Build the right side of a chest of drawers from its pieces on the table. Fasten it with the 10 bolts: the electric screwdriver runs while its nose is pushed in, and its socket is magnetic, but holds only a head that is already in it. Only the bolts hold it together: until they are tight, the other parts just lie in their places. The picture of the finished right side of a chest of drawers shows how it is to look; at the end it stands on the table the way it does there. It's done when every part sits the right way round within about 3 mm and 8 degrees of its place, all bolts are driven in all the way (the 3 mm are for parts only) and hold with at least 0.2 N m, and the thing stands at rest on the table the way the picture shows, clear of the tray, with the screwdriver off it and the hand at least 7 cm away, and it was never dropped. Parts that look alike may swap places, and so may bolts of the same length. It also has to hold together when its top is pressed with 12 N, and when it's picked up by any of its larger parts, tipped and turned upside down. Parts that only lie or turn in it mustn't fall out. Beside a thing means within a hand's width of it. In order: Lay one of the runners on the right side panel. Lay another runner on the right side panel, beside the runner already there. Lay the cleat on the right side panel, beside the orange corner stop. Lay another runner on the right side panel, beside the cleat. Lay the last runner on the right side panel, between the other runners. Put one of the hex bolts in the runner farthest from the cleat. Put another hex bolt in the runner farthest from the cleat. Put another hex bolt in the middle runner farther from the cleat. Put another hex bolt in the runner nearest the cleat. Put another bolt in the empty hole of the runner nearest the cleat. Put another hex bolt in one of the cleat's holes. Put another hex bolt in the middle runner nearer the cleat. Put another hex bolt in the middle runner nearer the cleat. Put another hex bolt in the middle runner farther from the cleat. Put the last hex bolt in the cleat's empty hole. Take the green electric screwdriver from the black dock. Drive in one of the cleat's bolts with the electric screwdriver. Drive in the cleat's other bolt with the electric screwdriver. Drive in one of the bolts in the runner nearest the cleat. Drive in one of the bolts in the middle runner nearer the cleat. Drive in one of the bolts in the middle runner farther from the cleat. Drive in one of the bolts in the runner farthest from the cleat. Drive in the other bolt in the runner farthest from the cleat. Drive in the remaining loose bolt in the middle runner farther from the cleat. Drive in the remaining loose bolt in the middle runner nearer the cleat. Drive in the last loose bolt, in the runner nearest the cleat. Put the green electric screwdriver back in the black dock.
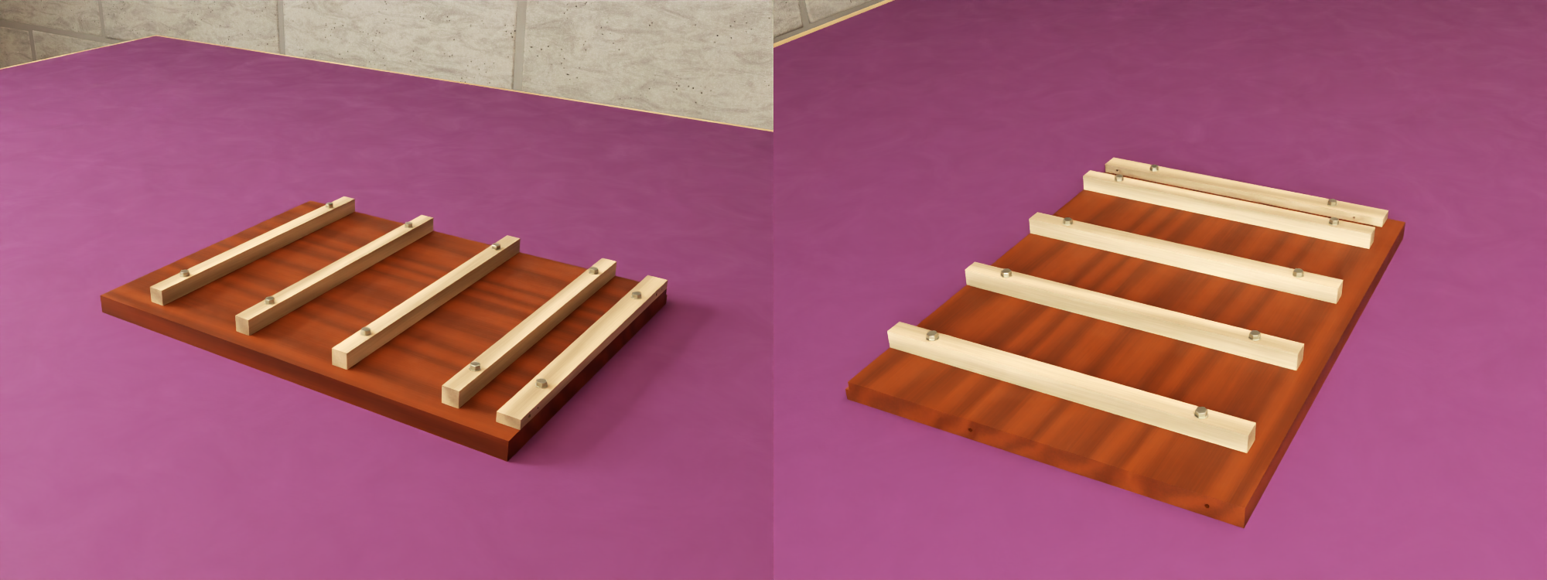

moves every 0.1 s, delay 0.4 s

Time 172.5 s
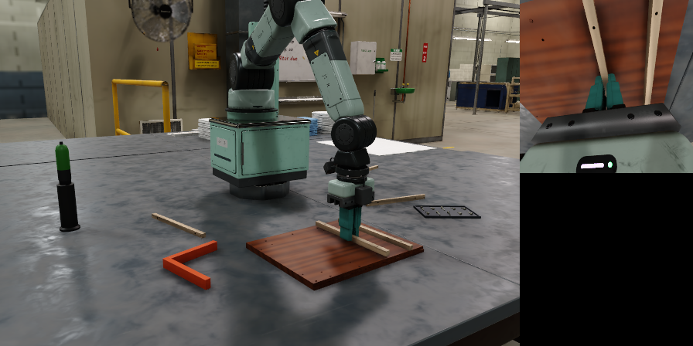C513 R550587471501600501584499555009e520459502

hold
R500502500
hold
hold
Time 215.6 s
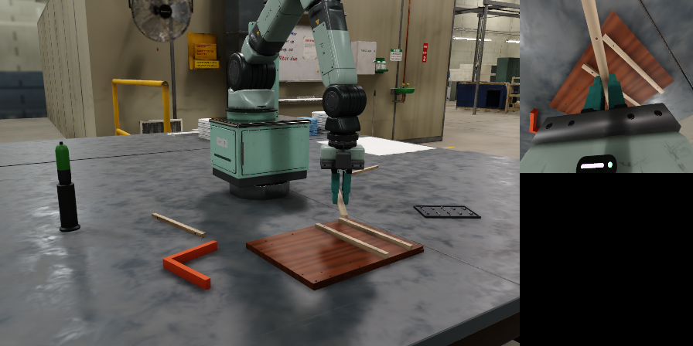C513 R544572483501600501600499496013e524441515

R468509463499483500500
R469511462500482500500
R468515463500483500500
R470518467499485500500
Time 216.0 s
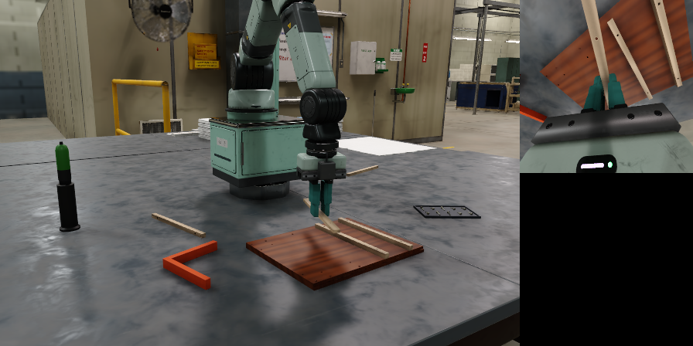C513 R529574467501600501597499523013e508447506

R475519474499488500500
R484518482499492500500
R491515490500495501500
R496512496
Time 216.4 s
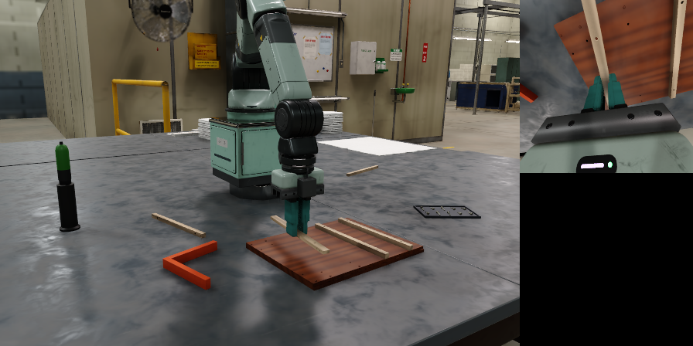C513 R515580451501600501588499547013e496458498

R499506499500499500500
hold
hold
hold
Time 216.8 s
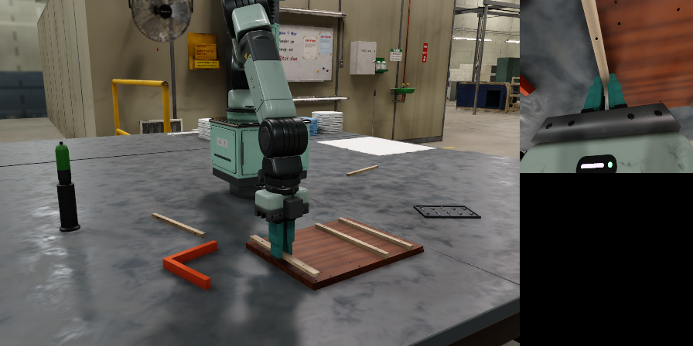C513 R511587446500600501584499555013e493466495

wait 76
R500501499
R500502499
hold
R500502500
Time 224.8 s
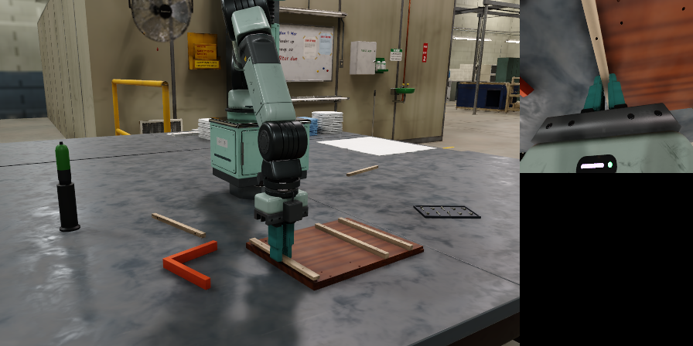C513 R511587446500600501584499555013e492466495

hold
R500502500
hold
R500501500
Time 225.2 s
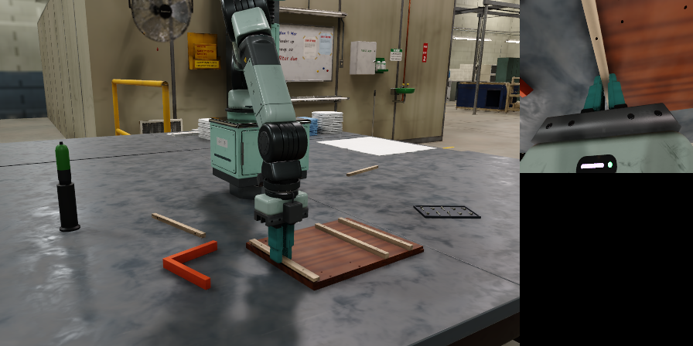C513 R511588445500600501584499555013e492467494

R500501500
hold
hold
hold
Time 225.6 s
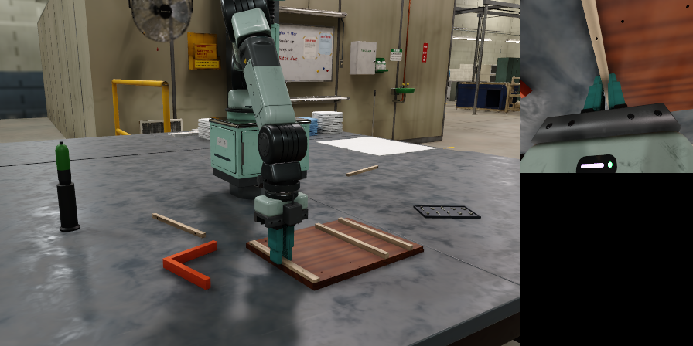C513 R510589445500600501583499555013e492467494

hold
hold
R500501500e506500500
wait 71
R500501500500500500515
R500501500500500500510
hold
hold
hold
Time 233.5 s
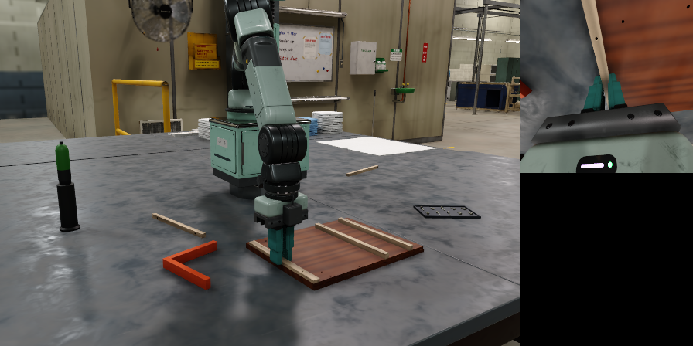C513 R510589445500600501583499555013e494467494

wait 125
R500498500
R500493500
R496486503
R486479513500499500500
R475477522500497500505
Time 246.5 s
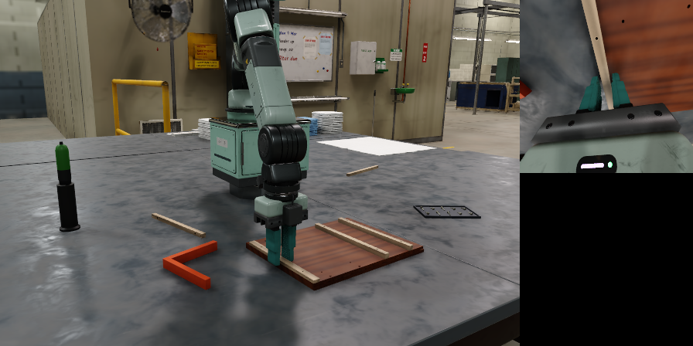C513 R510589445500600501583499555023e494467494

R467481529500496500500
R462486533500497500500
R459490535500497500497
R460494535500496500500
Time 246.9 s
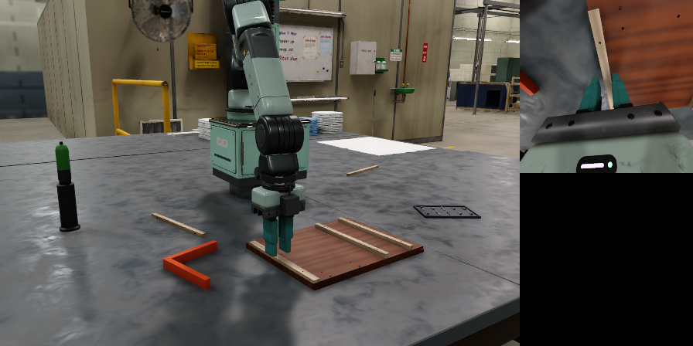C513 R506582449500600501583499556023e490458498

R459497537501496500500
R461499537501496500500
R461499536500496500500
R461500536500496500500
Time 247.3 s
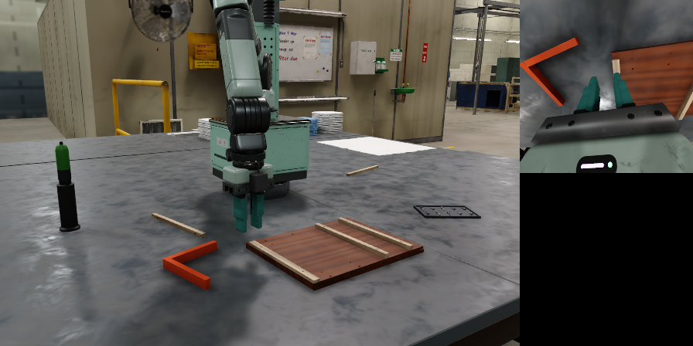C513 R490576464500600500580500561025e479447506

R462502536500496500500
R464506535500496500500
R462510534500496501500
R463513533500496501500
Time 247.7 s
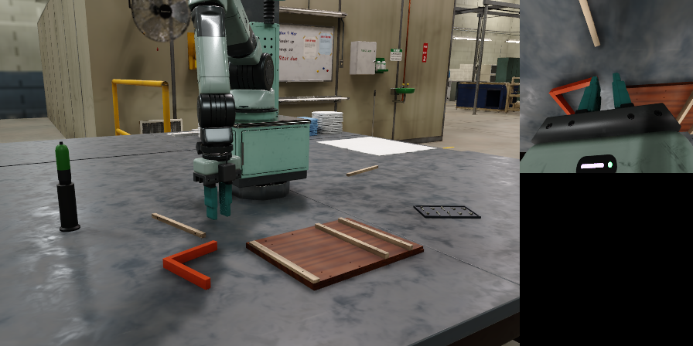C513 R473576479501600500576499565025e467442513

R470516528500497500500
R478517521
R486516513500499500500
R494512505
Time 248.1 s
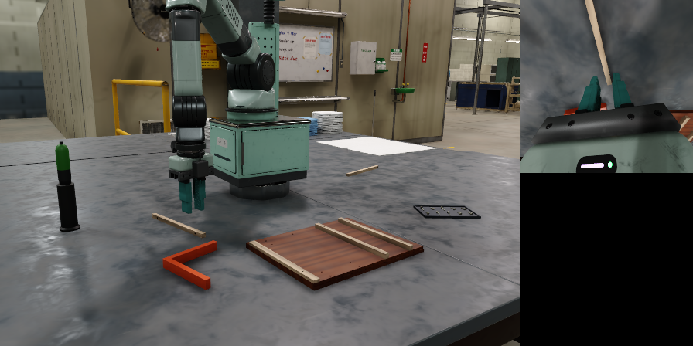C513 R456579495500600500571500570025e457442517

R498507501
hold
R500500500
hold
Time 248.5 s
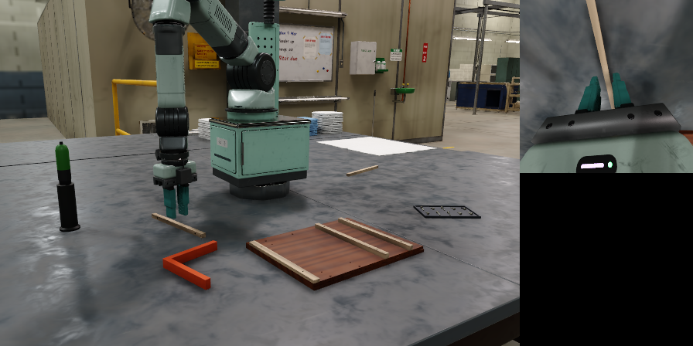C513 R448586503501600500570500572025e451447517

hold
hold
hold
hold
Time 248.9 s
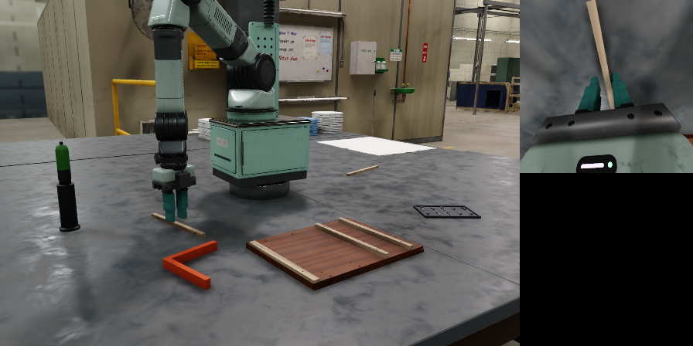C513 R448587503500600500570500572025e452448516

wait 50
R500503500
R499508499501500500500
R499511498
R500510499
R499505499
R498500498
R498498497
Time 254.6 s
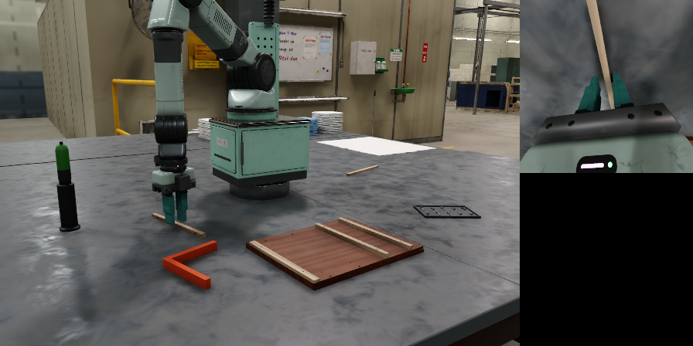C513 R448590502500600501570499572025e451451514

R497496497
R496495496
R496496496
R496497495
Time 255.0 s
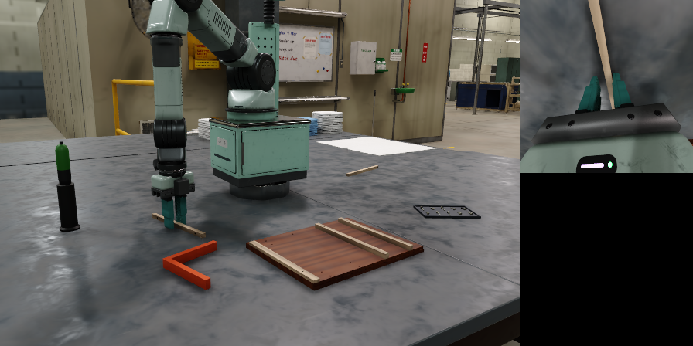C513 R447591501500600501570499572025e451452514

R495498494
R495499495
R495500496
R497499497
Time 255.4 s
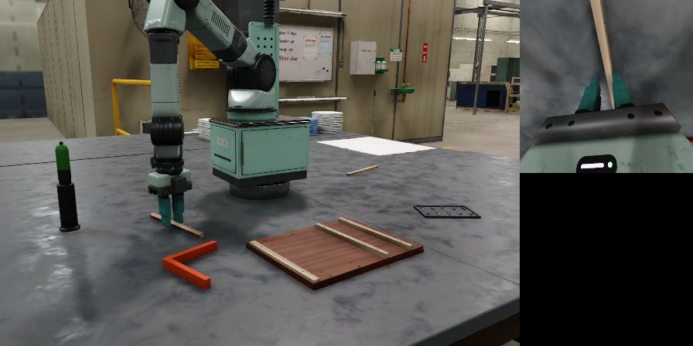C513 R446589500500600501570499572025e449451516

R499498499
R503497503
R507497507
R506498506
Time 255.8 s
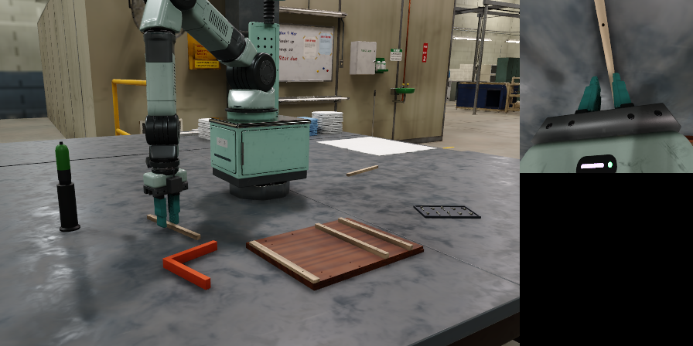C513 R444589498500600501570499572025e447451517

R503499503
hold
hold
hold
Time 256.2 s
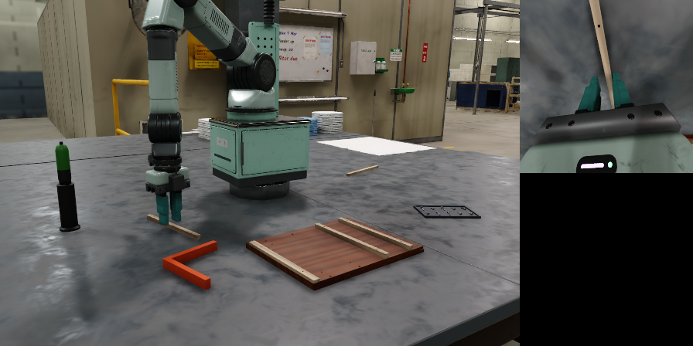C513 R445588500500600501570499572025e449449517

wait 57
R500501500
R500505501
R500508501
R500510501
R500509501
R500506501
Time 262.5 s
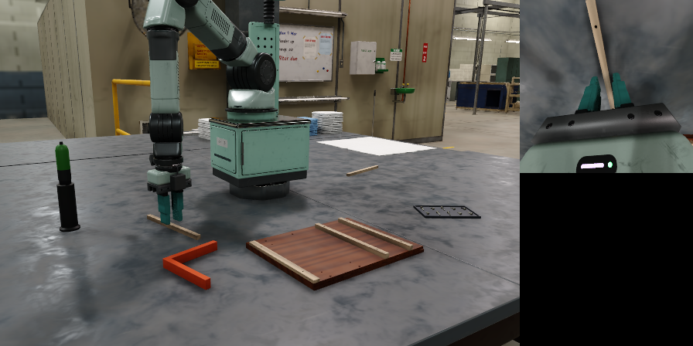C513 R446588500500600501570499572025e449450516

R500502500
hold
R500500500500500500475
hold
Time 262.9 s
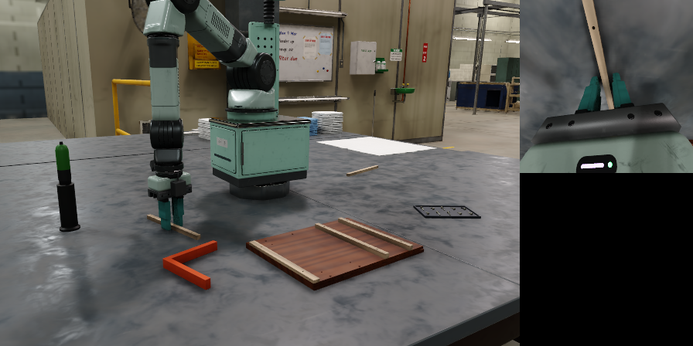C513 R446592501500600501570499572025e449453514

hold
hold
hold
hold
hold
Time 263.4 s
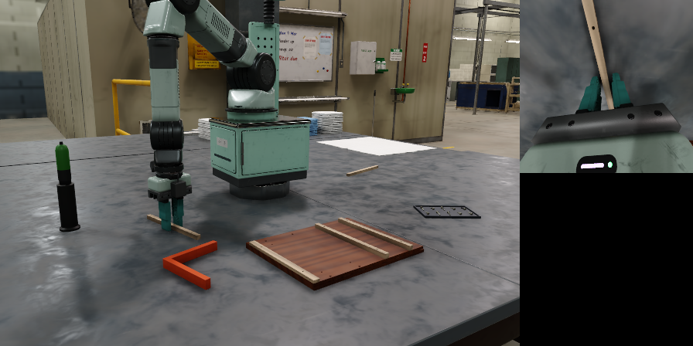C513 R446592500500600501570499572011e449453514

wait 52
R500497500
R500492499
R504484496
R513475490500501500500
R522471482500502500500
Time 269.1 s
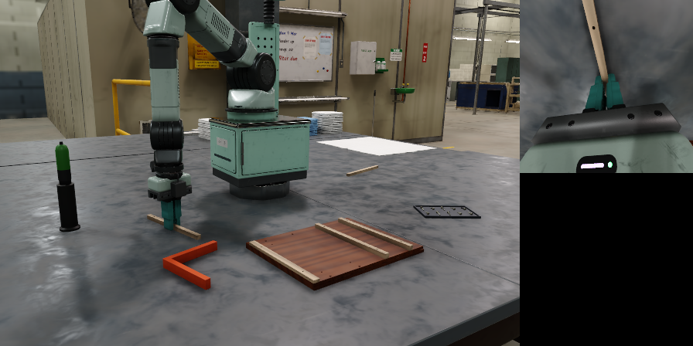C513 R446592501500600501570499572009e449453514

R531475475500503500500
R537481471500504500500
R540486472500504500500
R542490472500503500500
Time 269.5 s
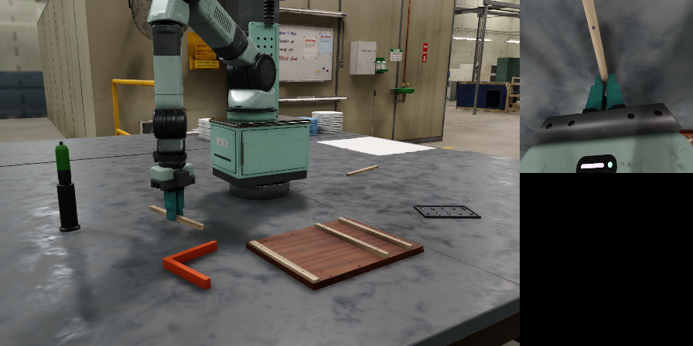C513 R451582496500600501571499571009e453445518

R543492471500503500500
R542495471500504499500
R544498471500504499500
R545500471500503500500
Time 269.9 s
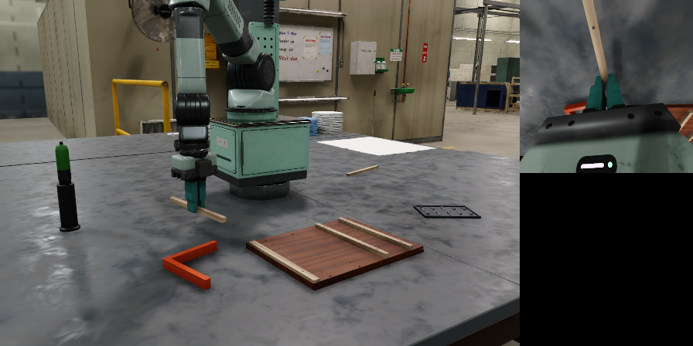C513 R468575484500600501574500567009e466441514

R544502471499503500500
R543504472499504500500
R543507472500504500500e524518486
R543510472500504500500
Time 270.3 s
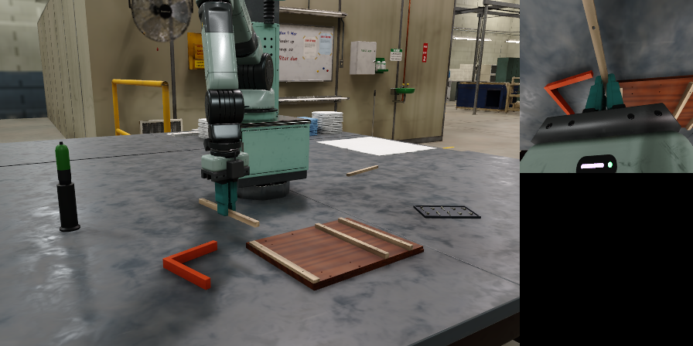C513 R487574471500600501578499563009e479443508

R540514474500503500500
R533516478499502500500
R525518483499502499500
R516517488
